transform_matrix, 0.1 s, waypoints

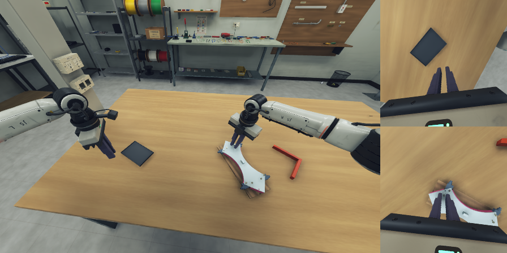R 560 -231 51, 6 4 -100, -76 -65 -7, 13. L 459 331 119, 0 0 -100, -94 -35 0, 14. Base. Head 0 44. Camera 152 0 571, 72 0 -69, 0 -100 0
right matrix: 0.649 -0.758 0.063 0.560 -0.761 -0.648 0.037 -0.231 0.013 -0.072 -0.997 0.051; gripper: 0.013
left matrix: 0.346 -0.938 0.001 0.459 -0.938 -0.346 -0.003 0.331 0.003 0.000 -1.000 0.119; gripper: 0.014
base: 0.000 0.000 0.000
head: -0.002 0.766

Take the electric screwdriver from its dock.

right matrix: 0.649 -0.758 0.072 0.560 -0.761 -0.648 0.031 -0.231 0.023 -0.074 -0.997 0.050
left matrix: 0.346 -0.938 0.001 0.459 -0.938 -0.346 -0.003 0.331 0.004 0.000 -1.000 0.119
head: -0.004 0.773
